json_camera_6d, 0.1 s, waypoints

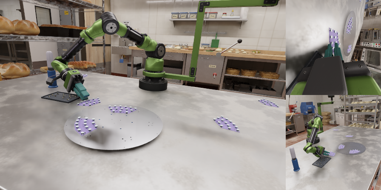R -256 4 745, 65 69 -30, 48 -69 -55, 10. Camera 263, 5 -95 -30
{"arm": {"position": [-0.256, 0.004, 0.745], "rotation": [0.586, -0.215, 0.781, 0.479, -0.686, -0.548], "gripper": 0.010}}

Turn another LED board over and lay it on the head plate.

{"arm": {"position": [-0.256, 0.001, 0.743], "rotation": [0.585, -0.210, 0.784, 0.578, -0.570, -0.584], "gripper": 0.024}}
